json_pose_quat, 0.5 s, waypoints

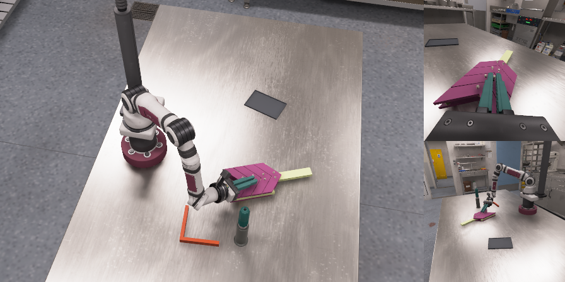R 423 -86 50, 67 66 -34, 71 -71 0, 6. Camera 445 -1022 1514, -11 59 -80, 98 19 1
{"arm": {"position": [0.423, -0.086, 0.050], "rotation": [0.219, -0.757, -0.313, -0.531], "gripper": 0.006}}

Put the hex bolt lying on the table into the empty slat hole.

{"arm": {"gripper": 0.000}}
